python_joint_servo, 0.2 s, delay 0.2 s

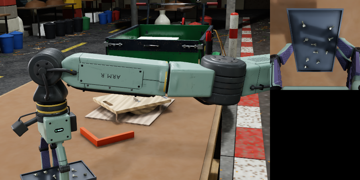R joints -63 93 84 49 91 97 -29, 758 425 74, 0 0 -100, 68 -73 0, 96. Torso joints 597. Base. Camera 382 1092 483, 27 -92 -28, -96 -27 -2
arm.servo_j([-1.104, 1.629, 1.469, 0.862, 1.594, 1.685, -0.510])
arm.gripper.move(0.096)
torso.move(0.597)
base.move(0.000, 0.000, 0.000)

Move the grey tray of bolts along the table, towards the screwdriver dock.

arm.servo_j([-1.139, 1.648, 1.448, 1.062, 1.564, 1.714, -0.677])
arm.gripper.move(0.084)
